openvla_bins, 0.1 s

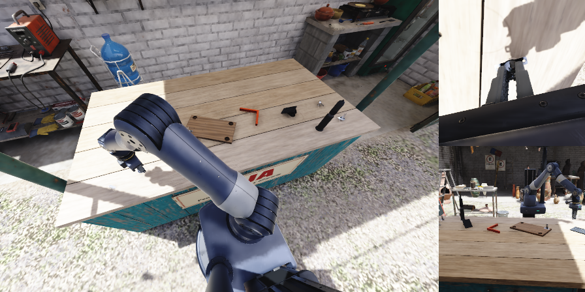R -386 107 713, -1 57 82, 70 59 -40, 13. Base. Camera 1469, 0 -57 -82

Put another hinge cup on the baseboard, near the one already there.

134 118 131 128 136 140 1 128 128 128
